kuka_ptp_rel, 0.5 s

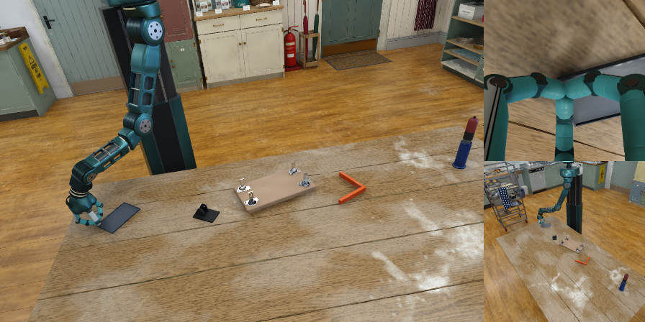R joints 69 19 64 -23 -58 -134, 215 -413 14, 3 12 -99, 28 95 12, 1, tips 0 -7 136, 8 5 136, -8 5 136. Torso joints 755. Base. Camera 1337 -311 870, -74 37 -56, 51 85 -11

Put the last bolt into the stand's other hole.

PTP_REL {A1 -5.74, A2 -7.76, A3 6.84, A4 -17.97, A5 6.64, A6 15.30}
GRIP(0.0)
